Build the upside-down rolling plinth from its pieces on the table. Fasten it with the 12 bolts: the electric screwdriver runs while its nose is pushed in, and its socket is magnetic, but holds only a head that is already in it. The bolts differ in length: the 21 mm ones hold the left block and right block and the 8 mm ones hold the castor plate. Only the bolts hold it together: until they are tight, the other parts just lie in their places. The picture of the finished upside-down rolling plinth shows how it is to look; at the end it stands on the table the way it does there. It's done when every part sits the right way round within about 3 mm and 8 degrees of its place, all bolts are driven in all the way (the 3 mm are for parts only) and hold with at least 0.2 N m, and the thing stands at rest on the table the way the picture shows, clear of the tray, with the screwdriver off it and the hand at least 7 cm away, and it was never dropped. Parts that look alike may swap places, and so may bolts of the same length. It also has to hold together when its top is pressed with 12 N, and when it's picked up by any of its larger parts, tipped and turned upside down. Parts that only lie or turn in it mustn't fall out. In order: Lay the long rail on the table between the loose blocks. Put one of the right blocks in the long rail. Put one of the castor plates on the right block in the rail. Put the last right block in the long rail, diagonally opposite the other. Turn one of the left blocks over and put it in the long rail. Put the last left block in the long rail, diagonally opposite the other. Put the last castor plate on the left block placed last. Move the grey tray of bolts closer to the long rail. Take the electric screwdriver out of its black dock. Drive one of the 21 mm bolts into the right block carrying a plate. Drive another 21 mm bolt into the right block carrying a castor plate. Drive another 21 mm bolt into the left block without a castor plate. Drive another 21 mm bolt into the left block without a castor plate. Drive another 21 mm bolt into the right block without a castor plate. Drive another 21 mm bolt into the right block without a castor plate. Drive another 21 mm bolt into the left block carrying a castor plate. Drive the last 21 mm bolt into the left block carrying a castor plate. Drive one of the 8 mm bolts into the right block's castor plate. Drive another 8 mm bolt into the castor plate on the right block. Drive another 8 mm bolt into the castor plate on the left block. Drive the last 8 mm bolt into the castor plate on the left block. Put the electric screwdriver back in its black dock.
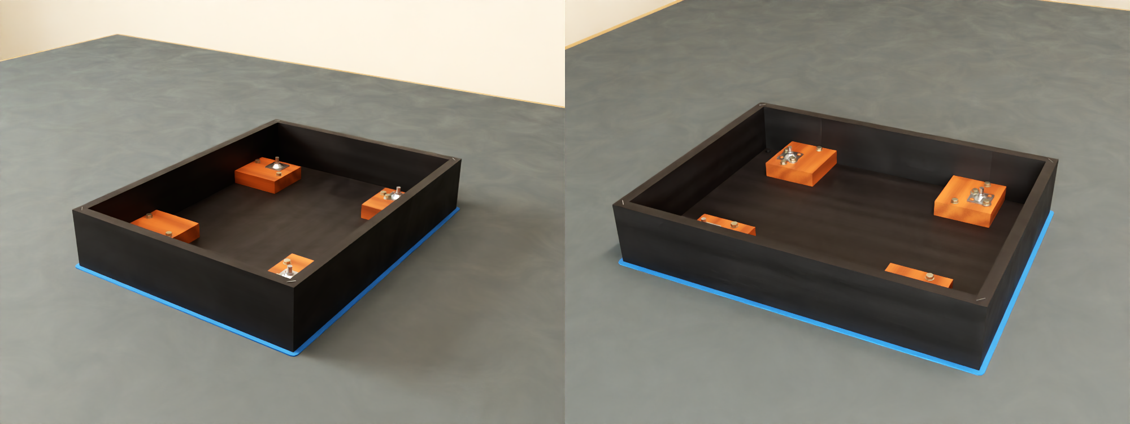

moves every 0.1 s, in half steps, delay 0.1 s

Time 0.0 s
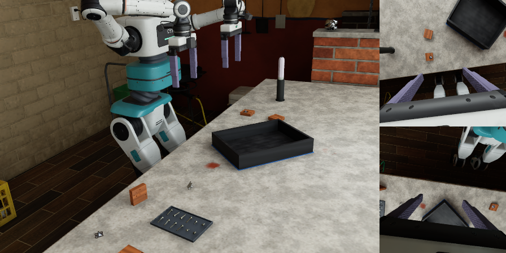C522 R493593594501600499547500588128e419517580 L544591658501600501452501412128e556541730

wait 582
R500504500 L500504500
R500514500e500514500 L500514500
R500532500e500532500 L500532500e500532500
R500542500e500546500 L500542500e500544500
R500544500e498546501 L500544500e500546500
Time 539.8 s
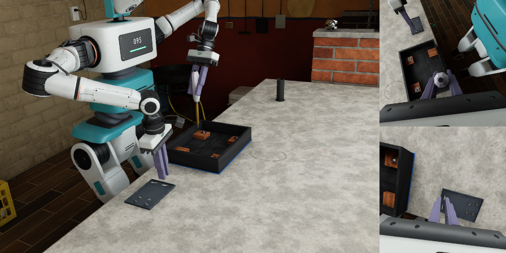C522 R472649514505599514460515410012e398557493 L499610608472590466425501566028e522525701

R500504500
hold
hold
R500500500
hold
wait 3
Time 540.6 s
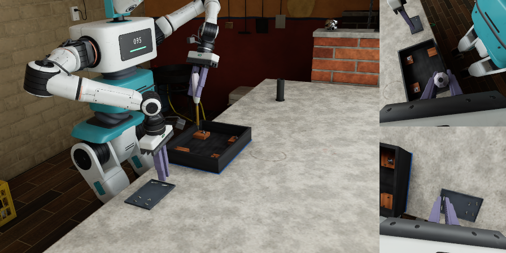C522 R472650514505599513459514410012e399557493 L499610607472590466425501566028e522525701

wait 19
L500500500
L500504500
L498508501
L498508501e504512500
L499506503
L499504503e505514504
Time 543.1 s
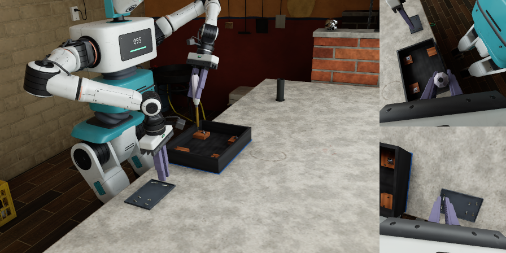C522 R472650514505599513459514410012e399557493 L499612608472590466425501566028e523527701

hold
L500500500
hold
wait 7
L500500500
L500504500
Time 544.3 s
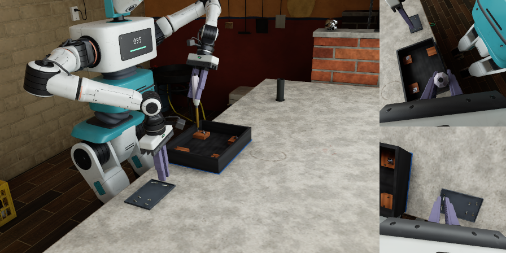C522 R472650514505599513459514410012e399557493 L499613608472590466425501566028e524528701

L500506500
hold
L500508500
L498510501
hold
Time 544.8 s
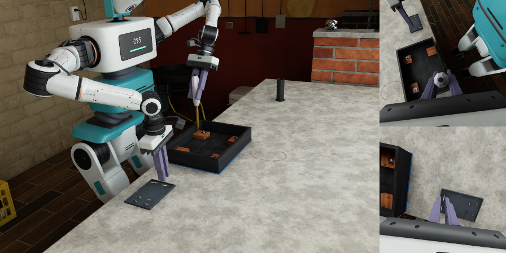C522 R472650514505599513459514410012e399557493 L499614608472590466425501566028e524528701

hold
L499506503
hold
hold
hold
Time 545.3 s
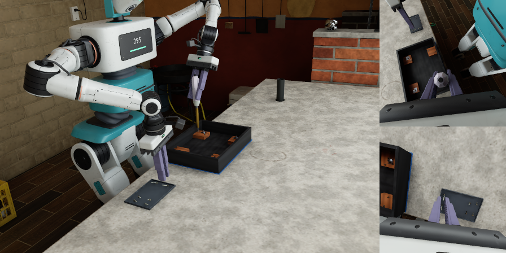C522 R472650514505599513459514410012e399557493 L499614607472590466425502566028e524528701

hold
hold
L499506503
L499504503
L498502501
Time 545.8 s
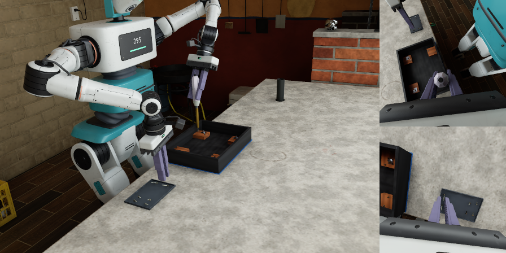C522 R472650514505599513459514410012e399557493 L499613608472590466425502566028e524528701

L498498501
L499494503
L499492503
L500490500
L500490500
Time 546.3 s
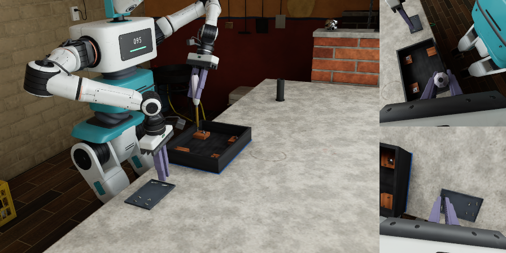C522 R472650514505599513459514410012e399557493 L499612608472590466425501566028e524528701

hold
hold
hold
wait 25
L500502500
L500504500
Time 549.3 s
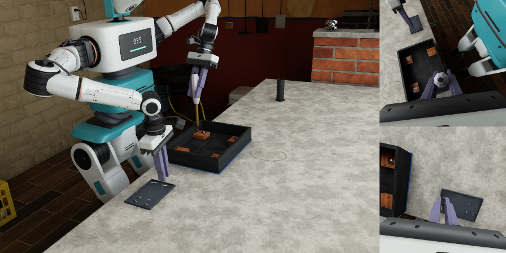C522 R472650514505599513459514410012e399557493 L499611608472590466425501566028e523528701

L500504500
hold
hold
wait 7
L501500502
L501502502
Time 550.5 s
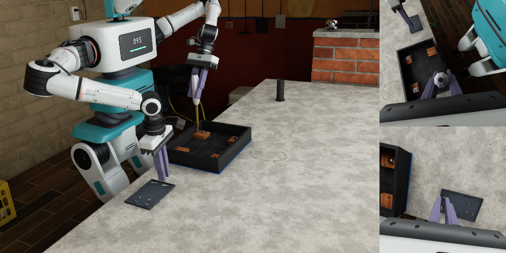C522 R472650514505599513459514410012e399557493 L499612608472590466425501566028e524528701

L501504502
L500504500
L500504500
L500504500
L500502500
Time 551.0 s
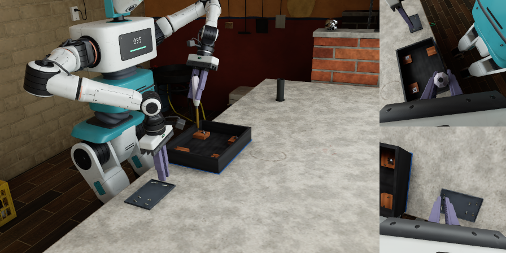C522 R472650514505599513459514410012e399557493 L499614608472590466425501566028e524529701

L500502500
L500504500
hold
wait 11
R500502500
R501508497
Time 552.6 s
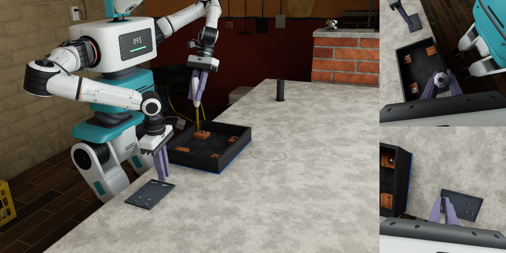C522 R472650514505599513459514410012e399557493 L499615608472590466425501566028e524529701

R501516497500498500500 L500500500
R502522499 L500504500
R502524499500498500500 L500510500
R502522499500498500500 L500512500
R502516499 L500510500
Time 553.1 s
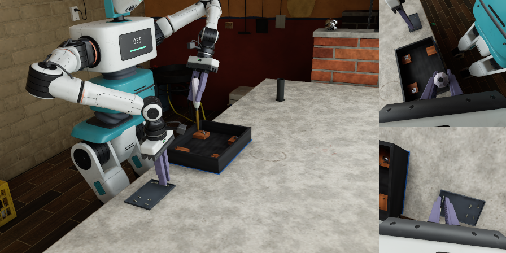C522 R472655513505599513461514409012e401559493 L499616608472590466425501566028e525530700

R500510500 L500510500
L501512502
R499502498 L503510501
L502510499
R500500500500500500494
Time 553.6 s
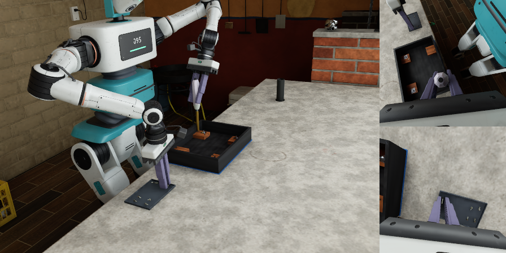C522 R472657513505599513461514409012e401559493 L499618608471590466425501566028e525530700

hold
hold
hold
L500508500
hold
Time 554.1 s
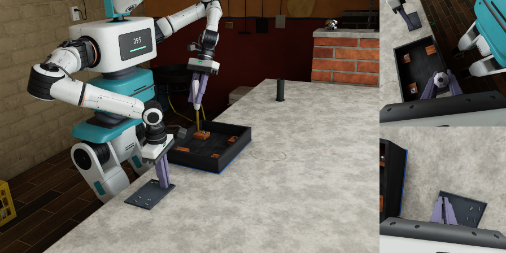C522 R472657513505599513461514409006e401559493 L499618608471590466425501566028e525530699

hold
L501508502
hold
hold
L501510502
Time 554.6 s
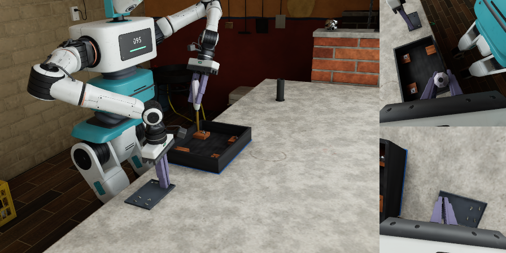C522 R472657513505599513461514409006e401559493 L499618608471590466425501566028e525530700

hold
hold
R501500497
R500500496498500501500 L498508501
R497498495495500503500
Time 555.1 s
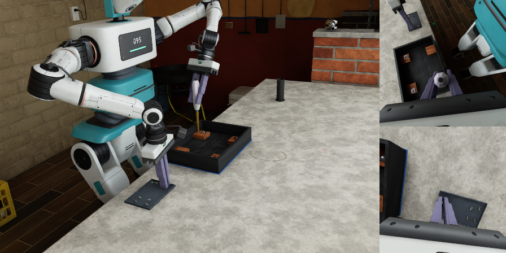C522 R472657513505599513461514409006e401559493 L499618608471590466425501566028e525530700

R498498497491500505500
R498500497487500505500 L500510500
R499502498485500506500
R497502499488500507500 L501510502500500500500
R500502500493500504503
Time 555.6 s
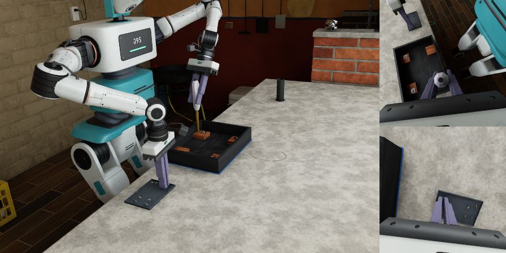C522 R472657512500600503460503408006e405558493 L499618608472590466425501566028e525530699

hold
hold
L499510503
hold
L501510502
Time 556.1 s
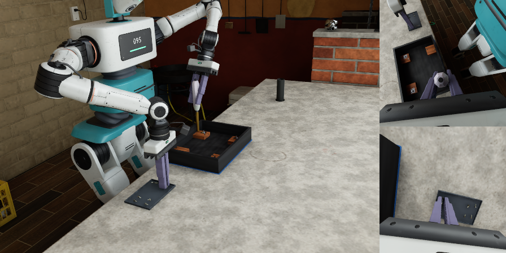C522 R472657512499600501460500408008e406558493 L499618608472590466425501566028e525530700

hold
hold
R500500500
R497500502 L499510503
R495500503
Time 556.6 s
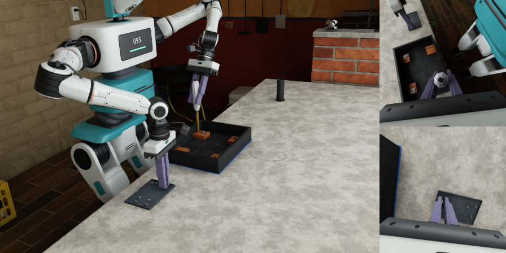C522 R471657512499600501460500408008e405558493 L499619608472590466425501566028e525530700

R492502502
R494502501 L501512502
Le503512498
R500502500
R500500500500500500503
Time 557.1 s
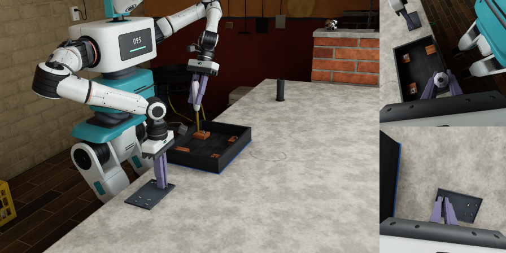C522 R470657513500600501461500408008e404559493 L499619608472590466425501566028e525531700

R500500500500500500503
R500500500500500500503
R502502499500500500503 L500510500
R502500499500500500496
R500500500
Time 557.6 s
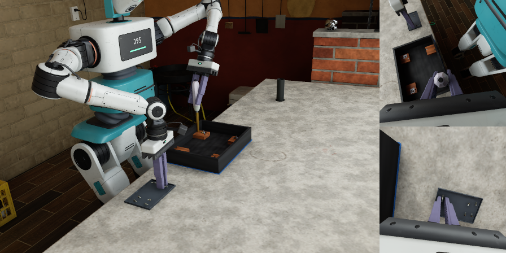C522 R470657512500600501461500408011e404559493 L499619608472590466425501566028e525531700

L499510503
L499512503
L501512502
R503500498
R506500499
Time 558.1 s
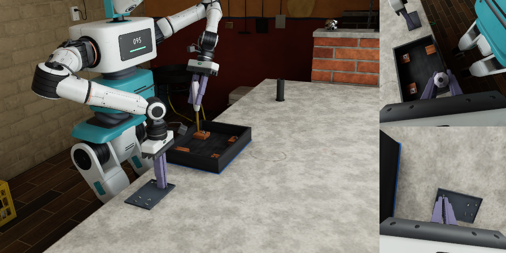C522 R470657512500600501461500408005e404559493 L499619608472590466425501566028e525532700

R506500499
R503502498 L500512500
R503504498
R502504499
L499512503
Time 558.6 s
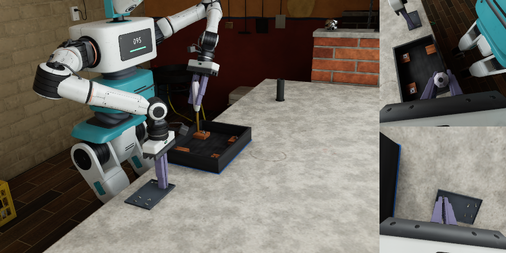C522 R471657512500600501461500408005e405559493 L499619608472590466424501565028e526531700

R500502500500500500495
hold
hold
hold
hold
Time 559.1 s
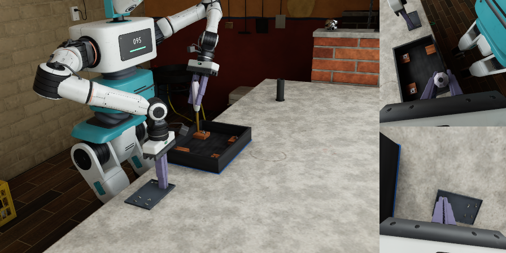C522 R471657512500600501461500408002e405559493 L499619608472590466425501566028e525531700

L501512502
hold
hold
L498514501
hold
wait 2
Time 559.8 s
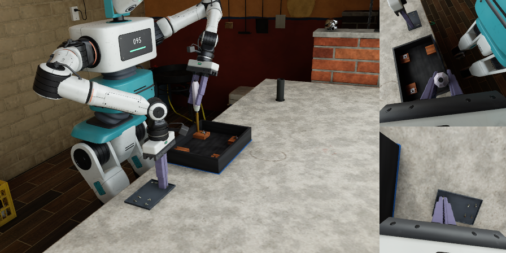C522 R471657512500600501461500408002e405559493 L499619608472590466425501566028e526531699

hold
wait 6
R502500499
R502496499
R502488499
R503478501502498499500
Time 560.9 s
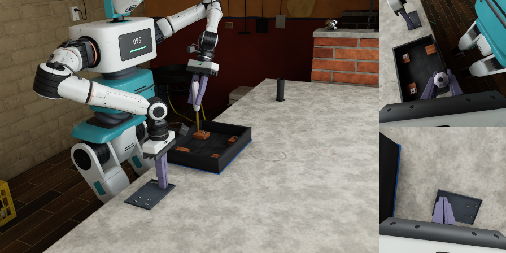C522 R471656512500600501461500408002e405559493 L499619608472590466425501566028e525531699

R505474504504494495500
R506476506509488492500
R509480511515482487500 L501512502
R513484515520478479500 L501508502
R514490520522474474500 L501500502
